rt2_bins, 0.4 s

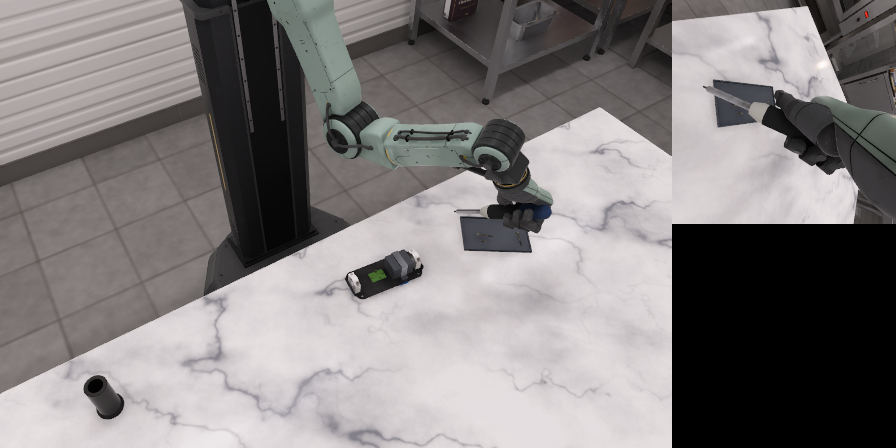R 603 216 103, 35 -22 -91, -8 96 -27, 0, tips 79 114 95, 28 38 84, 6 37 70, -16 38 60. Camera 1016 -461 996, -55 34 -76, 53 85 0

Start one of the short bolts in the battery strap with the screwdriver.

0 113 104 159 149 79 148 255 128 128 128 128 128 128 128 128 128 128 128 128
